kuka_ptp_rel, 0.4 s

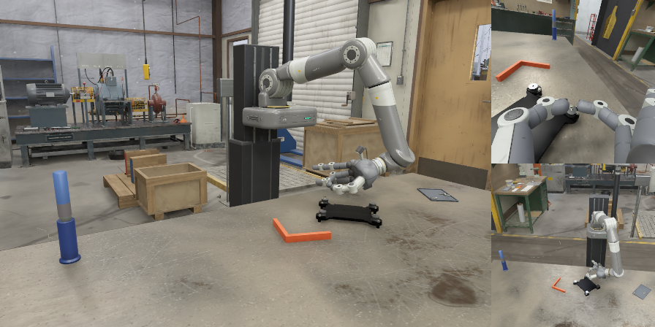R joints -12 69 8 94 -88 105 -138, 480 -74 74, -31 -89 -34, -95 30 7, 12, tips 0 -18 157, 30 125 157, 0 17 160, -30 122 160. Torso joints 796. Base. Camera 1328 -952 426, -83 52 -22, 53 85 0

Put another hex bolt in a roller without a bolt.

PTP_REL {A1 0.81, A2 -4.98, A3 7.02, A4 -3.68, A5 5.61, A6 0.00, A7 -1.86}
GRIP(0.0)
SET_thumb({thumb_x 0.0, thumb_y 6.6, thumb_z -3.2})
SET_index({index_x 0.0, index_y -8.4, index_z 8.1})
SET_middle({middle_x 0.0, middle_y -10.1, middle_z -5.0})
SET_ring({ring_x 0.0, ring_y -10.5, ring_z 9.3})
